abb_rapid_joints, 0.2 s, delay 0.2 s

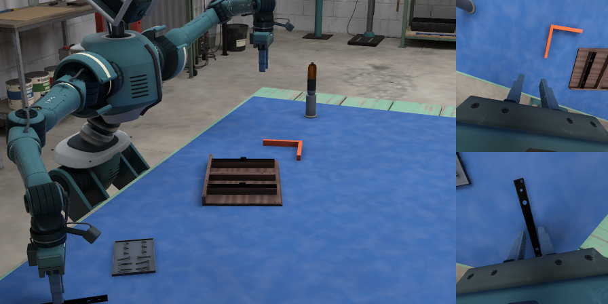R joints 74 81 -85 41 -84 81 -76, 332 -740 31, 1 0 -100, 59 -81 0, 26. L joints 144 67 -123 112 -66 100 50, 373 328 257, 0 1 -100, 16 -99 -1, 32. Torso joints 285. Base. Camera 1077 -1562 747, -38 85 -37, 92 40 -1
T_ROB_R: MoveAbsJ [74.0,81.1,-84.9,41.4,-83.5,80.9,-76.3], vmax, fine, tool0;
T_ROB_R: g_MoveTo 25.9;
T_ROB_L: MoveAbsJ [144.3,66.7,-122.9,111.7,-65.6,99.9,50.3], vmax, fine, tool0;
T_ROB_L: g_MoveTo 32.1;
Set_torso [284.8];
Set_base [0.0,0.0,0.0];

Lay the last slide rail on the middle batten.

T_ROB_R: MoveAbsJ [72.2,80.4,-85.3,40.6,-82.0,79.3,-76.8], vmax, fine, tool0;
T_ROB_L: MoveAbsJ [144.3,66.6,-122.9,111.7,-65.6,99.9,50.4], vmax, fine, tool0;
